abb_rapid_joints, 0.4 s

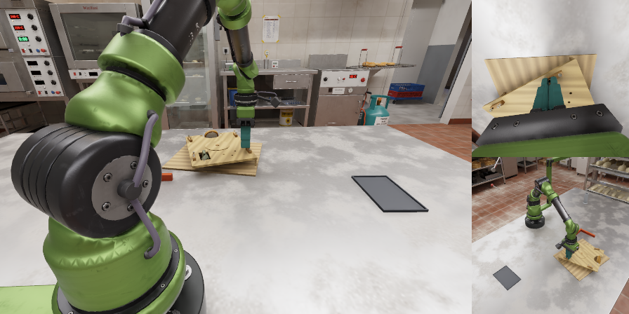R joints 30 42 16 83 -31 66 -115, 468 -171 59, 0 0 -100, -100 8 0, 5. Camera -174 -122 314, 90 -2 -43, -3 -100 -1
MoveAbsJ [30.5,42.5,15.8,83.0,-30.9,65.9,-114.9], vmax, fine, tool0;
g_MoveTo 4.9;

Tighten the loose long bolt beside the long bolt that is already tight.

MoveAbsJ [25.5,42.5,8.2,81.9,-24.5,65.5,-83.2], vmax, fine, tool0;
g_MoveTo 6.3;
